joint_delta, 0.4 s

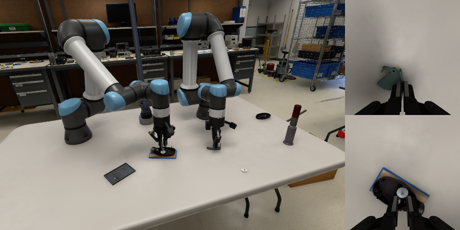R joints 37 18 110 127 90 25, 406 12 86, -2 -1 -100, 20 -98 0, 13. L joints -1 4 142 154 87 71, 439 277 35, 13 -6 -99, 94 -31 15, 3. Camera 1144 -149 581, -87 25 -43, 30 95 -4

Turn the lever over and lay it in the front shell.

R503489515527500513507 L500488497485500500497
